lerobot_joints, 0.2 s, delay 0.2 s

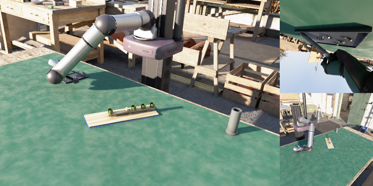R joints -5 86 -33 62 -31 93 -22, 415 -264 93, -76 -41 51, -19 -60 -78, 0, tips 35 65 102, 20 38 69, 5 37 69, -9 31 64, -22 30 62. Torso joints 655. Base. Camera 1290 919 604, -71 -54 -44, -62 78 5
{"j1.pos": -4.9, "j2.pos": 86.3, "j3.pos": -33.0, "j4.pos": 62.2, "j5.pos": -30.9, "j6.pos": 93.4, "j7.pos": -21.9, "grip.pos": 0, "thumb_x.pos": 35.4, "thumb_y.pos": 65.3, "thumb_z.pos": 102.0, "index_x.pos": 19.9, "index_y.pos": 37.6, "index_z.pos": 68.8, "middle_x.pos": 5.1, "middle_y.pos": 36.5, "middle_z.pos": 68.6, "ring_x.pos": -8.7, "ring_y.pos": 31.2, "ring_z.pos": 64.4, "little_x.pos": -21.7, "little_y.pos": 30.1, "little_z.pos": 62.3, "t1.pos": 654.8, "forward.pos": 0.0, "left.pos": 0.0, "turn_left.pos": 0.0}

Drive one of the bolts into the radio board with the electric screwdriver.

{"j1.pos": -4.8, "j2.pos": 88.8, "j3.pos": -34.3, "j4.pos": 59.7, "j5.pos": -31.5, "j6.pos": 98.2, "j7.pos": -22.2, "grip.pos": 0, "thumb_x.pos": 33.3, "thumb_y.pos": 74.6, "thumb_z.pos": 95.8, "index_x.pos": 21.0, "index_y.pos": 44.7, "index_z.pos": 53.9, "middle_x.pos": 6.1, "middle_y.pos": 44.5, "middle_z.pos": 54.6, "ring_x.pos": -9.2, "ring_y.pos": 41.2, "ring_z.pos": 53.4, "little_x.pos": -21.5, "little_y.pos": 39.2, "little_z.pos": 49.3, "t1.pos": 654.8, "forward.pos": 0.0, "left.pos": 0.1, "turn_left.pos": 0.0}
